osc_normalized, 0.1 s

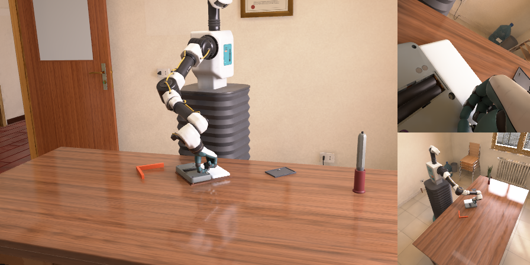R 254 -545 32, 0 0 -100, 18 98 0, 0, tips 17 39 107, 19 51 108, 6 44 74, -10 41 66, -21 39 59. Base. Camera 1191 -1973 653, -54 80 -25, 83 55 -4

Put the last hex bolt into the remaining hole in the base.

[0.009, -0.001, 0.000, 0.000, 0.000, 0.000, 1.00, -0.005, 0.007, -0.001, 0.000, 0.000, 0.000, 0.000, 0.000, 0.000, 0.000, 0.000, 0.000, 0.000, 0.000, 0.000, 0.000, 0.000, 0.000]
